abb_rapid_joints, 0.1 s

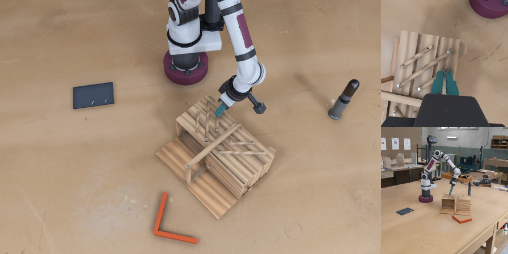R joints -22 23 112 -30 69 150, 301 74 142, -16 -24 -96, -64 77 -9, 6. Camera 879 -82 1090, -49 5 -87, 13 99 -1
MoveAbsJ [-21.5,23.2,112.4,-30.5,68.6,150.5], vmax, fine, tool0;
g_MoveTo 6.1;

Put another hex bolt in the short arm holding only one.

MoveAbsJ [-21.5,23.4,112.4,-30.4,68.4,150.6], vmax, fine, tool0;
g_MoveTo 20.2;
